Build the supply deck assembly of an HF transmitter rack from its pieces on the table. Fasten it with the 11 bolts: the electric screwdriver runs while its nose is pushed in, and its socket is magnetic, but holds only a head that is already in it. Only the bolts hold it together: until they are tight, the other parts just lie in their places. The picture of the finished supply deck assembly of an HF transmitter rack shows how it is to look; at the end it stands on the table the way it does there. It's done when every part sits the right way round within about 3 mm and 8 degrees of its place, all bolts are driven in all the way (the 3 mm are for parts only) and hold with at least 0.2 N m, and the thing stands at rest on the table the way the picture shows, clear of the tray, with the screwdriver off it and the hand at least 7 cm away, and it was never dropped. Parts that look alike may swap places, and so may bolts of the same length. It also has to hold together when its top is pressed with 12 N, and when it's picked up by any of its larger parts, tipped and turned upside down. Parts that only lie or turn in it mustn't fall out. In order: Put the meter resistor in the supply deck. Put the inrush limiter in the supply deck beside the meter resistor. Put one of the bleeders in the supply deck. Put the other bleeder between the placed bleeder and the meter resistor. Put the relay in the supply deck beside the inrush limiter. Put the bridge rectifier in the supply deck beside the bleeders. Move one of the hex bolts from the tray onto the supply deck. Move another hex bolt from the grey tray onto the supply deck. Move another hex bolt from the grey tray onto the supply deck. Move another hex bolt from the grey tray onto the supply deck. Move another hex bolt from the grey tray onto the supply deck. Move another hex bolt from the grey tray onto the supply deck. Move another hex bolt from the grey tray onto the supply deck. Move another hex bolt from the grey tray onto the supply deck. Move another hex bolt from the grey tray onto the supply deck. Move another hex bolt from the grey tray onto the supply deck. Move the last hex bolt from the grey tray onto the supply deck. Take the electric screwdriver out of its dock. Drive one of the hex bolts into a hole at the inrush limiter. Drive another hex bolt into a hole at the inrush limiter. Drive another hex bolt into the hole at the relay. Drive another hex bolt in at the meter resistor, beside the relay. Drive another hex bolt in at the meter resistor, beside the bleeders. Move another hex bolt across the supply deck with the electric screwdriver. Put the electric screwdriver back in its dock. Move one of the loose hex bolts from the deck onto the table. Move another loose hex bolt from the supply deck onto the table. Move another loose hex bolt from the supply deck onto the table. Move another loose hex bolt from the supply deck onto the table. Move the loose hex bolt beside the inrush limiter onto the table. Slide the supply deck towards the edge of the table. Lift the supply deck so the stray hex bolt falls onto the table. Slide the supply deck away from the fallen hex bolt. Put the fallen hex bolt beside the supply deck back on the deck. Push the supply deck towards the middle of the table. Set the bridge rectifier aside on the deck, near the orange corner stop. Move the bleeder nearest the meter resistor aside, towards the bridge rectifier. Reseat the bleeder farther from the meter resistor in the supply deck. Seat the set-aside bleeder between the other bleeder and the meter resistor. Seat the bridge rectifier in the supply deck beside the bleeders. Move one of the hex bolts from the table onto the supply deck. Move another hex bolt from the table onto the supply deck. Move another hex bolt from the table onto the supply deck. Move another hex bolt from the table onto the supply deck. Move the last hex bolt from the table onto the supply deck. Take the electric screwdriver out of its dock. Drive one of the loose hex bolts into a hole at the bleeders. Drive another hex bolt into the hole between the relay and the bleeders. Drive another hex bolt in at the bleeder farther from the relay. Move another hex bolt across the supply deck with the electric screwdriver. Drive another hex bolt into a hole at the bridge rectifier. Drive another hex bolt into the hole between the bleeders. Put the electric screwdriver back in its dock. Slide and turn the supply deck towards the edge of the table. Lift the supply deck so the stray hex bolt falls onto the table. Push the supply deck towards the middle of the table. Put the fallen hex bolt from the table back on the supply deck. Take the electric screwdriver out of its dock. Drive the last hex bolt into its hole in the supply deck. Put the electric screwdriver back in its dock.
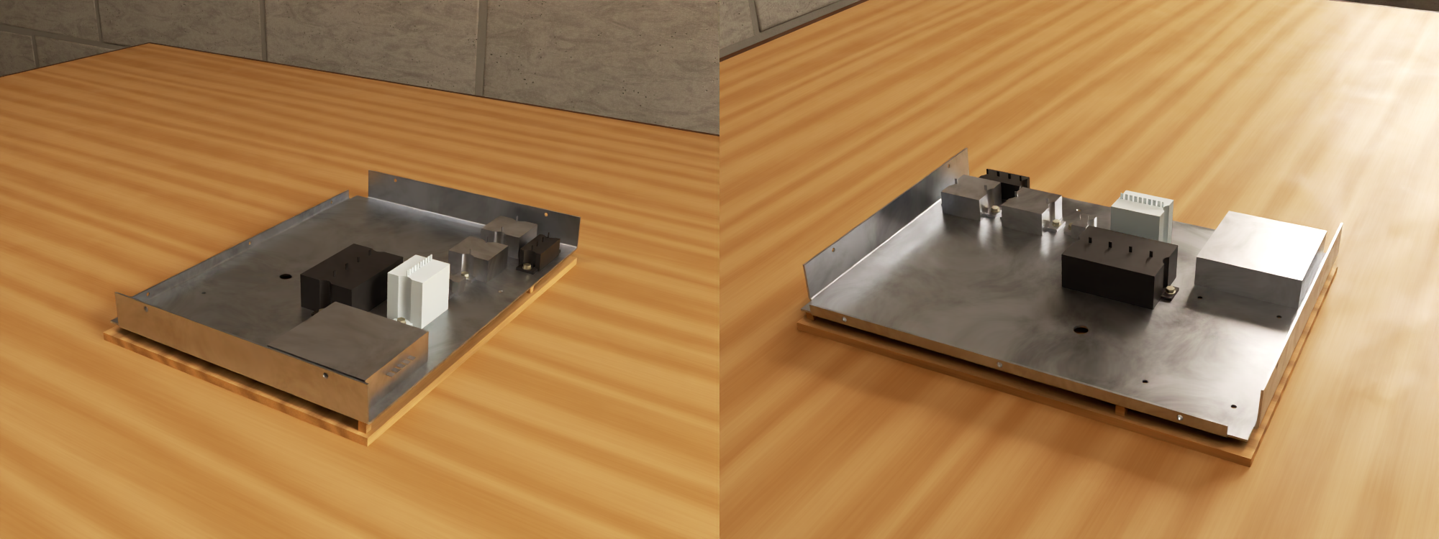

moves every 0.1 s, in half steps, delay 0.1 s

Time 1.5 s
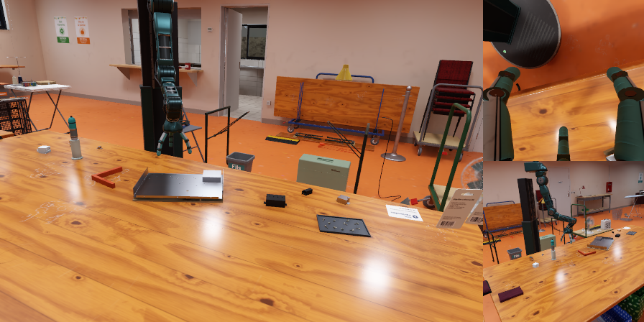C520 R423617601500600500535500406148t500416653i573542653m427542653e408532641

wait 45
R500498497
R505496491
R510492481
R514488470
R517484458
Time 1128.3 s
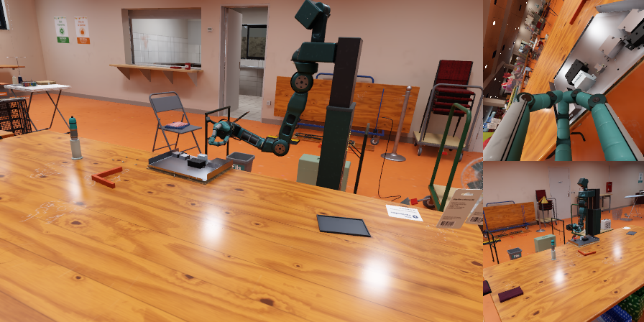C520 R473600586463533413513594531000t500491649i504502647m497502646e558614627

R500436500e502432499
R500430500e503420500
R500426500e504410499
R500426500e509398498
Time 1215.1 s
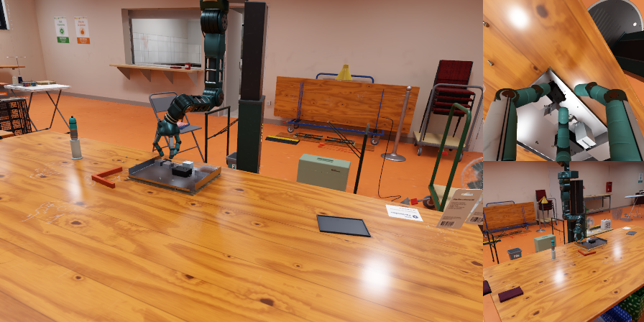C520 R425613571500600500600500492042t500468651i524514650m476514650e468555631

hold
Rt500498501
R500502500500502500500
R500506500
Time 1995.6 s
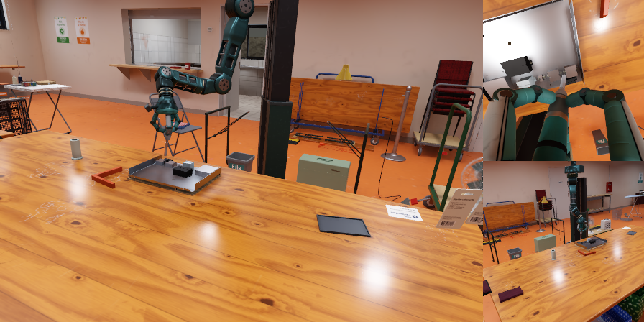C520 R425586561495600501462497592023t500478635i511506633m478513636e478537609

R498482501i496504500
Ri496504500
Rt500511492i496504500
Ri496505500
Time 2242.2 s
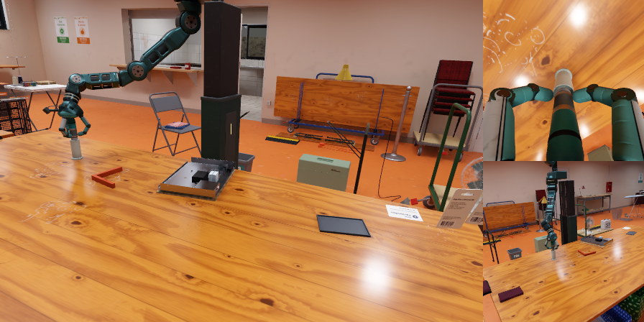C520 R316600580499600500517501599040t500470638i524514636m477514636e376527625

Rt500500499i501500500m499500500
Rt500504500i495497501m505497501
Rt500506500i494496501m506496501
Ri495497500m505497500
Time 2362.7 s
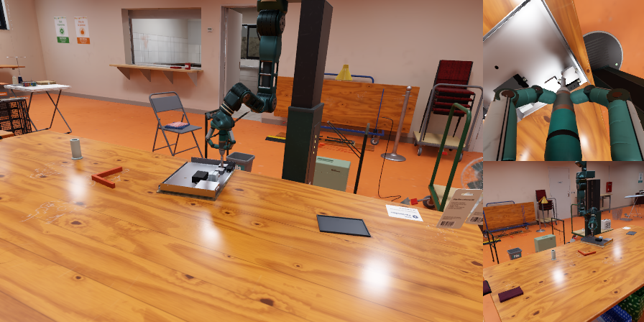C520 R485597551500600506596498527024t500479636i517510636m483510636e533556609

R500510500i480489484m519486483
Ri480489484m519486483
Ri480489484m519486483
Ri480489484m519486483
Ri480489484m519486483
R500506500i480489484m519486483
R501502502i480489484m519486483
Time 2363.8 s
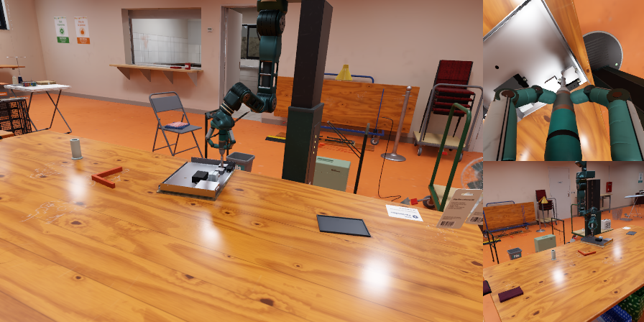C520 R485597551500600506596498526024t500479636i517510636m483510636e533556609

Rm519486483
Rm519486483
Rm519486483
Rm519486483
Rm519486483
Rm519486483
Rm519486483
Rm519486483
Rm519486483
Rm519486483
Rm519486483
Rm519486483
Rm519486483
Rm519486483
Rm519486483
Rm519486483
Rm519486483
Rt500513491m519486483
Rm519486483
Rm519486483
Rm519486483
Rm519486483
Rm519486483
Rm519486483
Rm519486483
Rm519486483
Rm519486483
Rm519486483
Rm519486483
Rm519486483
Rm519486483
Rm519485483
Rm519485483
Rm519485483
Rm519485483
Rm519485483
Rt500514491m519485483
Rm519485483
Rm519485483
Rm519485483
Rm519485483
Rm519485483
Rm519485483
Rm519485483
Rm519485483
Rm519485483
Rm519485483
Rm519485483
Rm519485483
Rm519485483
Rm519485483
R501498502m519485483
R501496502m519485483
R498494501m519485483
R498492501m519485483
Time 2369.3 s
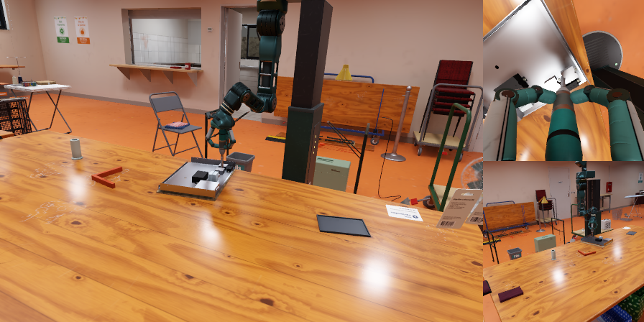C520 R486597551500600506596498526024t500479636i517510636m483510636e533556609

R500492500m519485483
Rm519485483
Rm519485483
Rm519485483
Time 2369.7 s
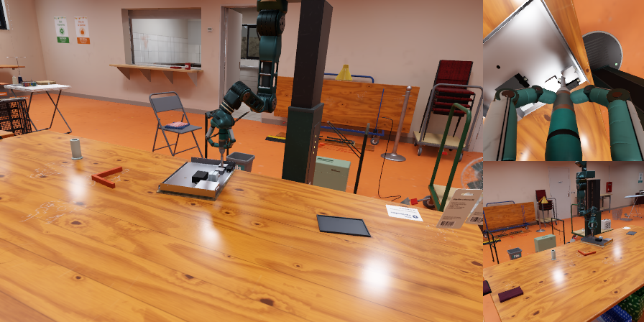C520 R485596551500600506596498526024t500479636i517510636m483510636e533556609

Rm519485483
Rm519485483
Rm519485483
Rm519485482
Rm519485482
Rm519485482
Ri481488484m519485482
Ri481488484m519485482
Ri481488484m519485482
Ri481488484m519485482
Ri481488484m519485482
Ri481488484m519485482
Ri481488484m519485482
Ri481488484m519485482
Ri481488484m519485482
Ri481488484m519485482
Ri481488484m519485482
Ri481488484m519485482
Ri481488484m519485482
Ri481488484m519485482
Ri481488484m519485482
Ri481488484m519485482
Ri481488484m519485482
Ri481488484m519485482
Ri481488484m519485482
Ri481488484m519485482
Ri481488484m519485482
Ri481488484m519485482
Rt500514490i481488484m518485482
Ri481488484m518485482
Ri481488484m518485482
Ri481488484m518485482
Ri481488484m518485482
Ri481488484m518485483
Ri481488484m518485483
Ri481488484m518485482
Ri481488484m518485482
Ri481488484m518485483
Ri481488484m518485483
R500496500i481488484m518485483
R500492500i481488484m518485483
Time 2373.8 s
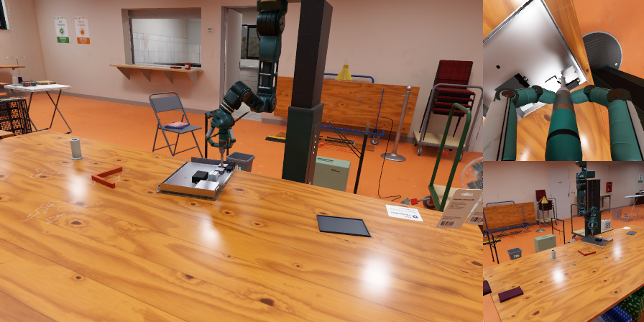C520 R485596551500600506596498526024t500479636i517510636m483510636e533556609

R500486500i481488484m518485483
R500478500i481488484m518485483
R500466500i481488484m518485483
R499456498i481488484m518485483
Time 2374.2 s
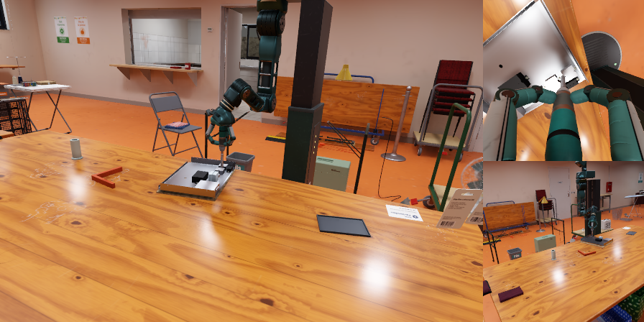C520 R486592551500600506596498526024t500479636i517510636m483510636e532556608

R499454498i481488484m518485483
R500460500i481488484m518485482
R502470499i481488484m518485482
R502478499i481488484m518485483
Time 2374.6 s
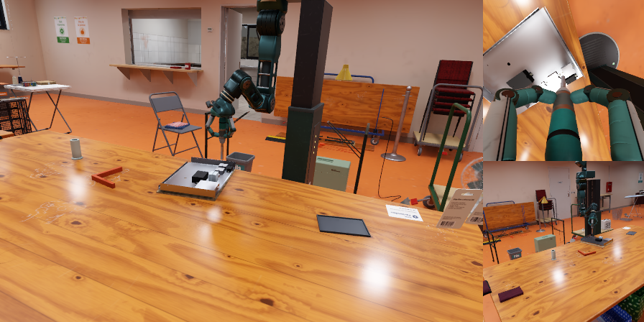C520 R485584551500600506596498526024t500479636i517510636m483510636e531556605

Ri481488484m518485483
R500496500i481488484m518485483
Ri481488484m518485483
Ri481488484m518485483
Ri481488484m518485483
Ri481488484m518485483
Ri481488484m518485483
Ri481488485m518485483
Ri481488485m518485483
R500498500i481488484m518485483
Ri481488484m518485483
Ri481488485m518485483
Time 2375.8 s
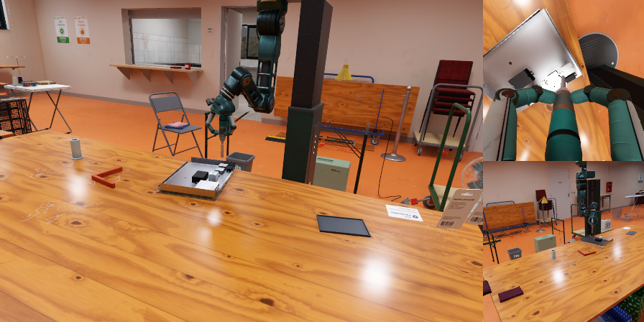C520 R485582551500600506596498526024t500479636i517510636m483510636e530556604

Ri481488485m518485483
Ri481488485m518485483
Ri481488485m518485483
Ri481488485m518485483
Ri481488485m518485483
Ri481488485m518485483
Ri481488485m518485483
Ri481488485m518485483
Ri481488485m518485483
Ri481488485m518485483
Ri481488485m518485483
Ri481488485m518485483
Ri481488485m518485483
Ri481488485m518485483
Ri481488485m518485483
Ri481488485m518485483
Ri482488485m518485483
Ri482488485m518485483
Ri482488485m518485483
Ri482488485m518485483
Ri482488485m518485483
Ri482488485m518485483
Ri482488485m518485483
Ri482488485m518485483
Ri482488485m518485483
Ri482488485m518485483
Ri482488485m518485483
Ri482488485m518485483
Ri482488485m518485483
Ri482488485m518485483
R500494500i482488485m518485483
R500488503i482488485m518485483
R494480505500502500500i482488485m518485483
R484474508500504500500i482488485m518485483
R467472514500508500500i482488485m518485483
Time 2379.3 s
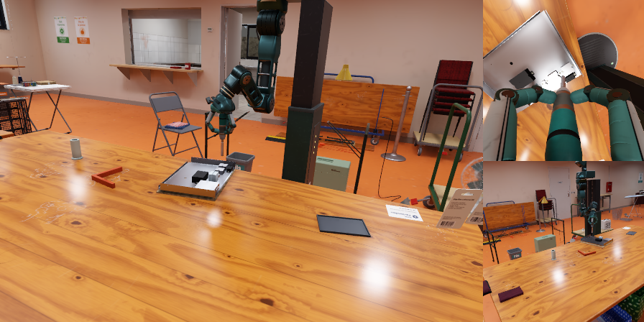C520 R485580552500600506597498526024t500479636i517510636m483510636e529556603

R450474521500512500500i482488485m518485483
R431478529500514500500i482488485m518485483
R414488540500518500500i482488485m518485483
R403492546498520501500i482488485m518485483
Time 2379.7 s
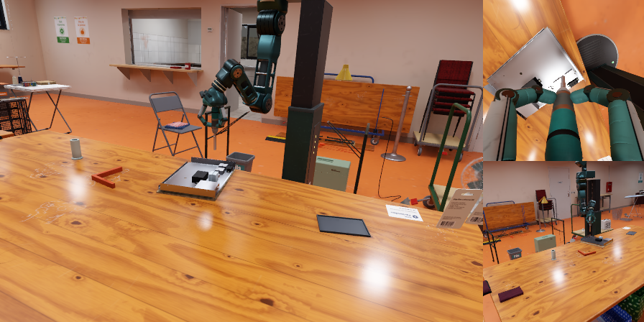C520 R475575556501600505598498519024t500479636i517510636m483510636e525555599

R398492546500522503500i482488485m518485483
R399492545500522503500i482488485m518485483
R401492543500522503500i482488485m518485483
R402492542500522503500i482488485m518485483
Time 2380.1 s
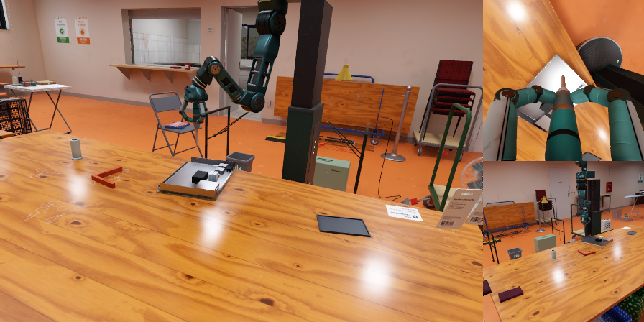C520 R454573565502600504600498503024t500479636i517510636m483510636e515553595

R402492542500522503500i482488485m518485483
R402492542500522503500i482488485m518485483
R403494546500522503500i482488485m518485483
R406494547500520503500i482488485m518485483
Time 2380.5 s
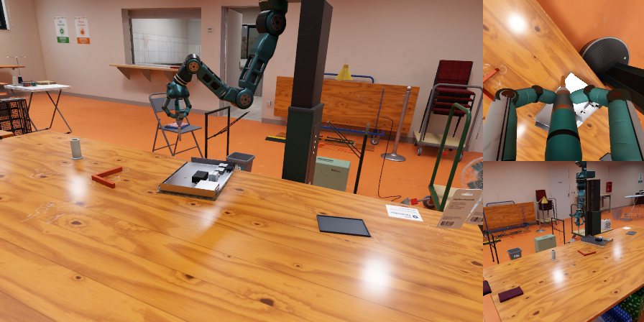C520 R434572575502600504599499487024t500479636i517510636m483510636e502549594

R405492545500520503500i482488485m518485483
R404492544500522503500i482488485m518485483
R405494545500522503500i482488485m518485483
R411496543500520503500i482488485m518485483
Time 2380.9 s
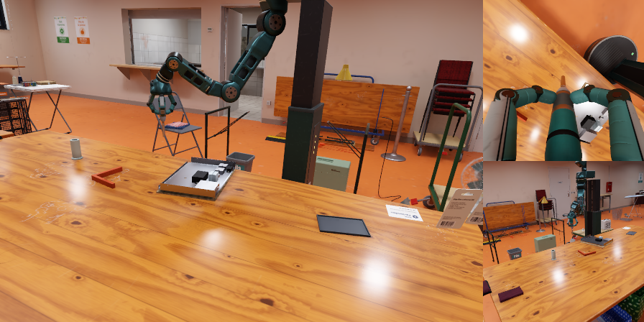C520 R414571585502600503596499472024t500479636i517510636m483510636e487542595

R423496536500516503500i482488485m518485483
R441496523500512503500i482488485m518485483
R460496515500508503500i482488485m518485483
R480496507500506503500i482488485m518485483
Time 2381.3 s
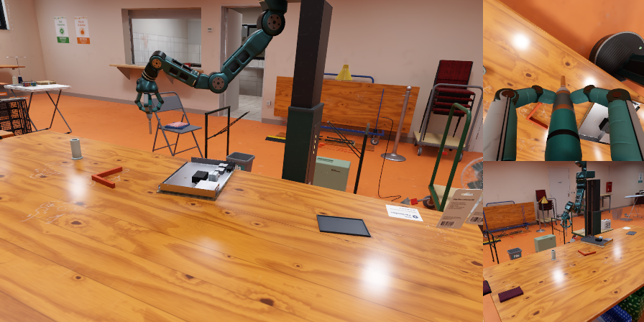C520 R397571593502600502592499461024t500479636i517510636m483510636e475533597

Ri482488485m518485483
R499498498i482488485m518485483
Ri482488485m518485483
R500498500i482488485m518485483
Ri482488485m518485483
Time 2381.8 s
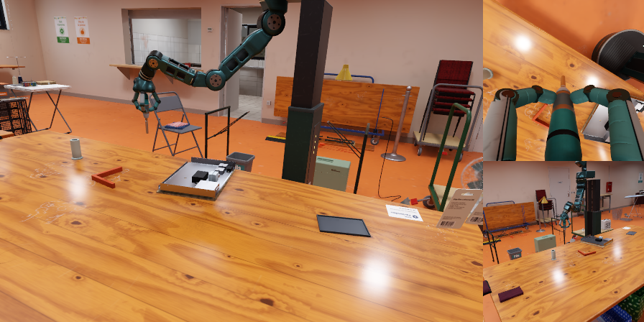C520 R394571593500600502591500458024t500479636i517510636m483510636e473531597

Ri482488485m518485483
Ri482488485m518484483 B503500502
R501498494500498500500i482488485m518484483 B512500505
R500498487i482488485m518484483 B523500510
R496502483499496498500i482488485m518484483 B534500515
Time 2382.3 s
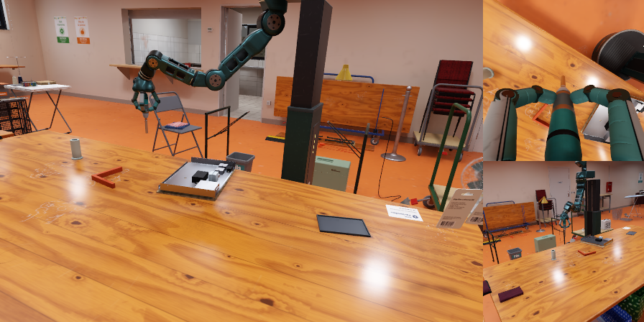C520 R393570593500600502591501459024t500479636i517510636m483510636e471531597

R493504482499496498500i482488485m518484483 B543501519
R496502480500496500500i482488485m518484483 B552501523
R500500482500496500500t500515489i482488485m518484483 B558501526
R503500485i482488485m518484483 B564502528
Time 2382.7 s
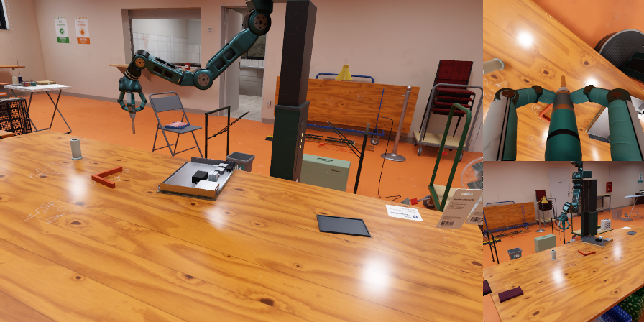C520 R378571587500600502594500466024t500479636i517510636m483510636e456531598

R503498487500498500500i482488485m518484483 B568502531
R500498490500498500500i482488485m518484483 B570502530
Ri482488485m518484483 B569502529
R500500497i482488485m518484483 B568502530
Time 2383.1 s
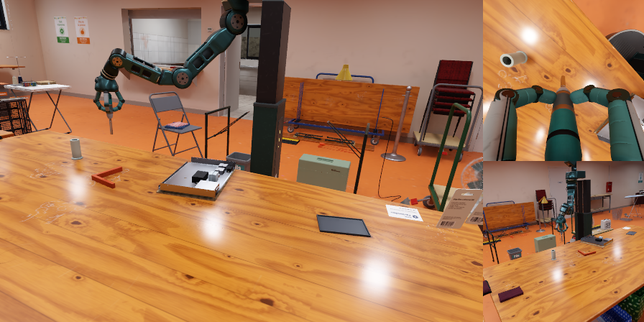C520 R355571581500600502597501476024t500480636i517510636m483510636e431531599

Ri482488485m518484483 B564502528
R503496503i482488485m518484483 B559502525
R501496507i482488485m518484483 B552501522
R500496513500502500500i482488485m518484483 B544501518
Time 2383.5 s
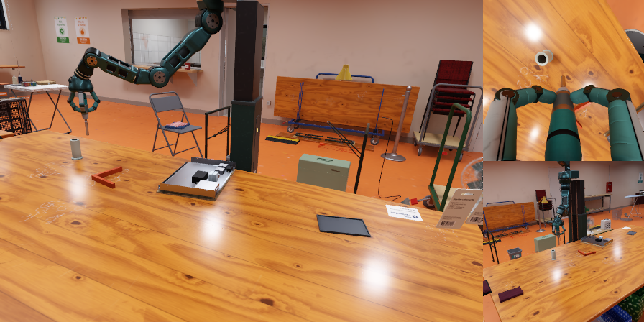C520 R331571574500600502599500485023t500480636i517510636m483510636e406531599

R499496514500504500500i482488485m518484483 B534501515
R497496515i483488485m518484483 B523500510
R500494518501504502500i483488485m518484483 B513500504
R499494521500506503500i483488485m518484483
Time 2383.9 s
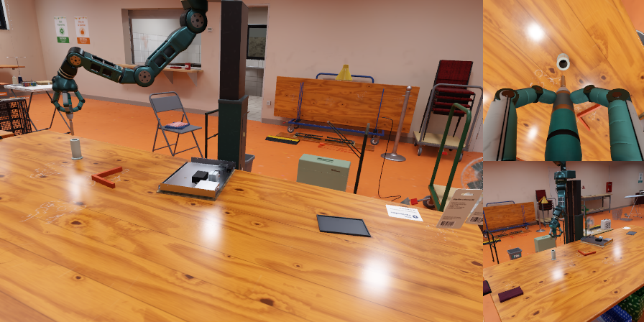C520 R317571573501600502599500488023t500480636i517510636m483510636e391531600

R500494518i483488485m518484483
R499496511500502500500i483488485m518484483
Ri483488485m518484483
R497500503i483488485m518484483
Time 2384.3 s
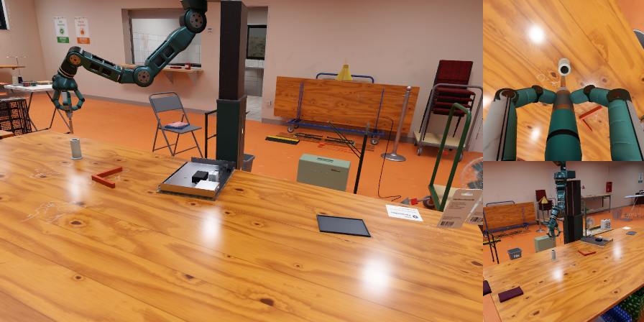C520 R316570577500600502599501485024t500480636i517510636m483510636e390531602

Ri483488485m518484483
R500498503i483488485m518484483
Ri483488485m518484483
Ri483488485m518484483
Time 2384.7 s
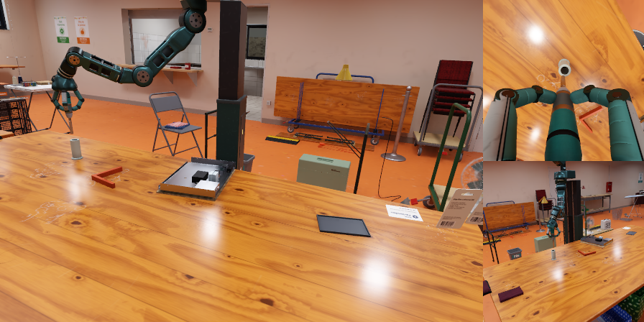C520 R315571577500600502599500485024t500480636i517510636m483510636e390531602

Ri483488485m518484483
Ri483488485m518484483
Ri483488485m518484483
R501496507i483488485m518484483
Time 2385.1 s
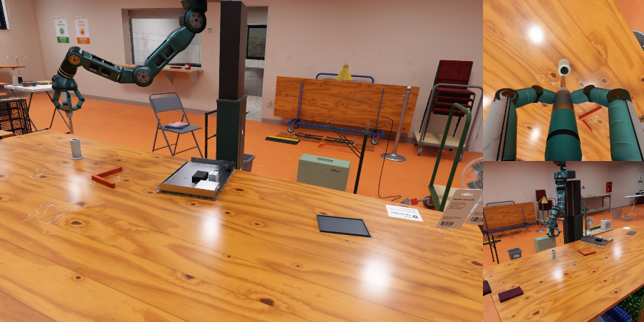C520 R315571577500600502599500485024t500480636i517510636m483510636e390531602

R503494519500504500500i483488485m518484483
R502494522i483488485m518484483
Ri483488485m518484483
Ri483488485m518484483
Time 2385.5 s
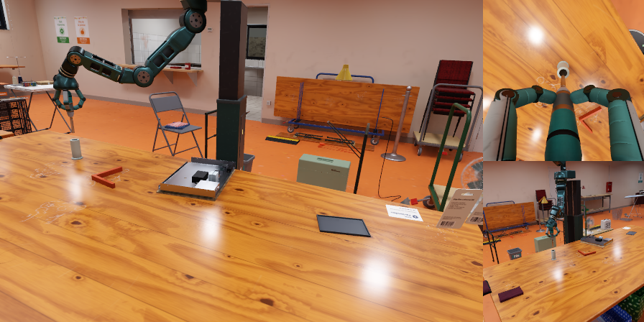C520 R315570580500600502599500483024t500480636i517510636m483510636e390532603

Ri483488485m518484483
Ri483488485m518484483
Ri483488485m518484483
Ri483488485m518484483
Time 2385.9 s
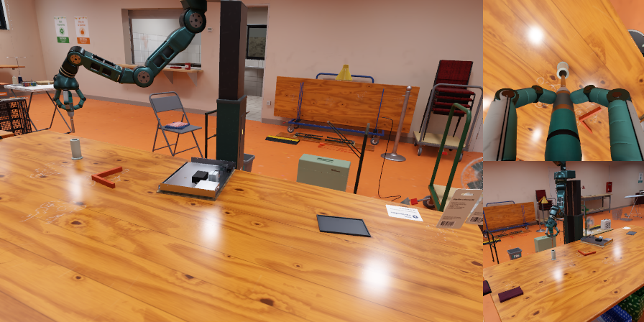C520 R315570580500600502599500483023t500480636i517510636m483510636e390532603

Ri483488485m518484483
Ri483488486m518484483
Ri483488486m518484483
Ri483488486m518484483
Ri483488486m518484483
R501500502i483488486m518484483
R501502502i483488486m518484483
R500508500i483487486m518484483
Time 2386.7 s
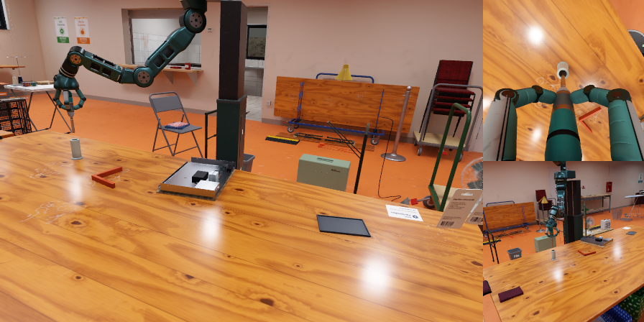C520 R316570580500600502599500483023t500480636i517510636m483510636e390532603

R500518500i483487486m518484483
R500528500i483487486m518484483
R499538498i483487486m518484483
R499546498i483487486m518484483
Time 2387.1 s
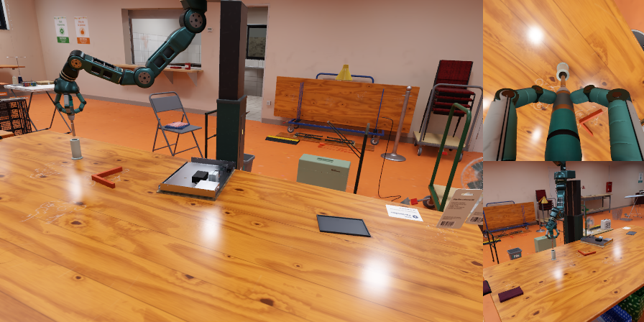C520 R315575580500600502599500483023t500480636i517510636m483510636e391533603

R501550502498500501500i483487486m518484483
R501546502i483487486m518484483
R501542502i483487486m518484483
R501536502i483487486m518484483
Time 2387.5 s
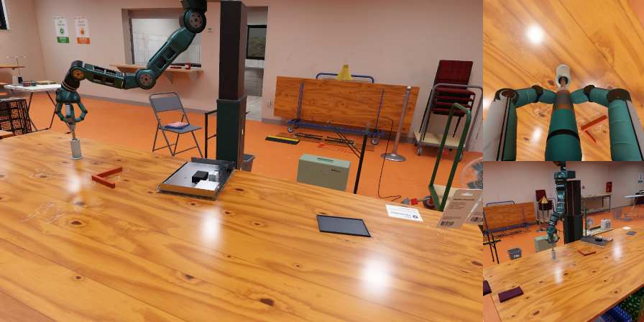C520 R315586580500600502599500483023t500480636i517510636m483510636e392534604

R501534502i483487486m518484483
R500532500i483487486m518484483
R500532500i483487486m517484483
R500528500i483487486m517484483
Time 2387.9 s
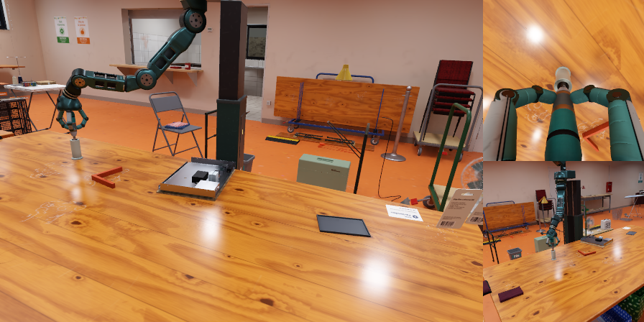C520 R315593580500600501599500483023t500480636i517510636m483510636e393535605

R500524500i483487486m517484483
R500518500i483487486m517484483
R500510500i483487486m517484483
R500504500i483487486m517484483
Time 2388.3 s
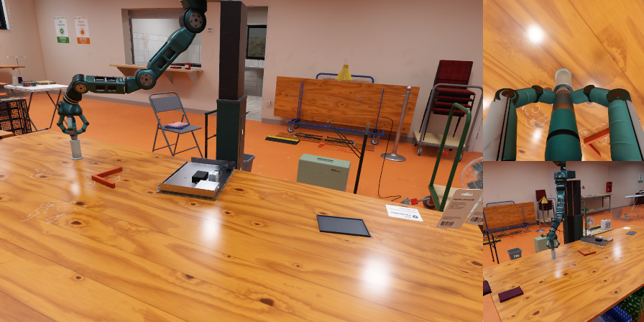C520 R315599580500600502599500483023t500480636i517510636m483510636e392535604

Ri483487486m517484483
Ri483487486m517484483
Ri483487486m517484483
Ri483487486m517484483
Ri483487486m517484483
Ri483487486m517484483
R498500501t500510493i488491491m513490490
Rt500503498i497498498m503497498
Rt500499500i501500500m499500500
Rt500498500
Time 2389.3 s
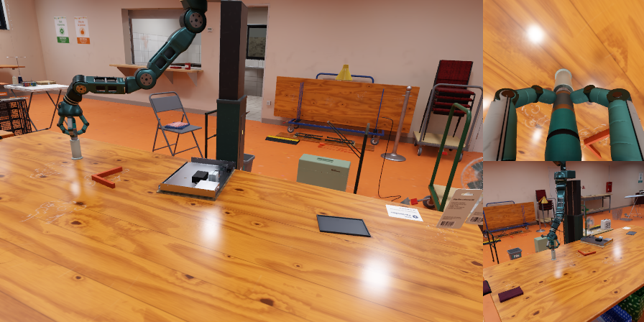C520 R315599580500600501599500483025t500479636i518510637m482510637e392534604

R500500500t500498500i501501500m499501500
Rt500498499i502501499m499501499
Rt500494499i506504499m494503499
Rt500490502i510506501m489506501
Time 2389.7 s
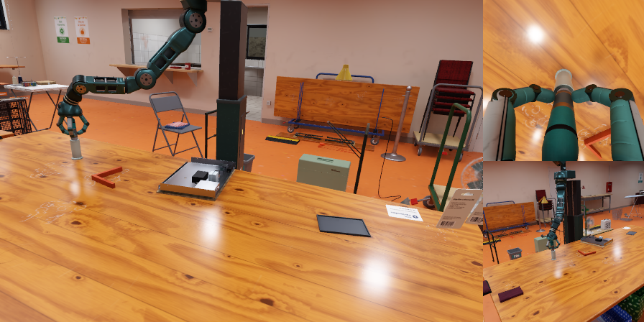C520 R315599580500600501599501483030t500476636i520512636m480511636e392534604

Rt500491503i509505503m491505503
hold
hold
Rt500499501
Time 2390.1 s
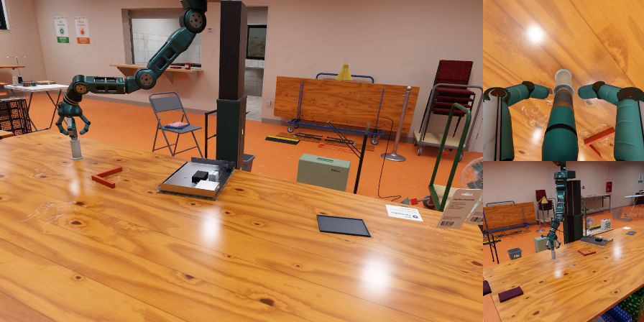C520 R315599580500600501599501483051t500466639i530517639m471517639e392534604

Rt500498503i503502504m497502504
Rt500496506i504503507m495503507
Rt500497505
hold
hold
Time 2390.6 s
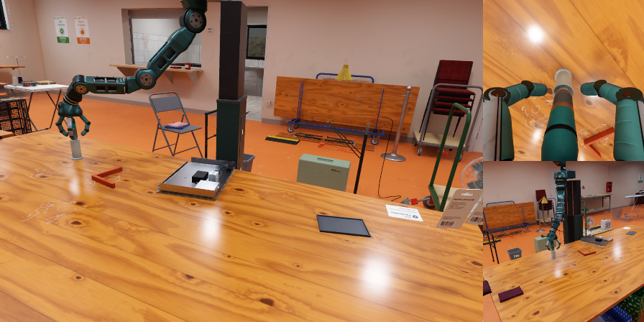C520 R315599580500600501599500483061t500462644i534520645m466520645e392534604

hold
Rt500496504i502501503m498501503
Rt500494506i503502505m497502505
hold
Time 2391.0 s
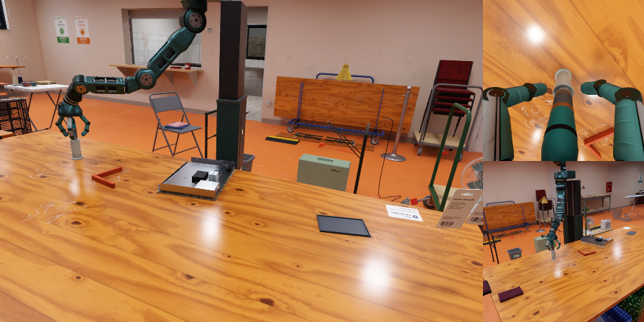C520 R315599580500600501599500483063t500461646i535520647m465520647e392534604

hold
R500496500
R500486500
R501472502
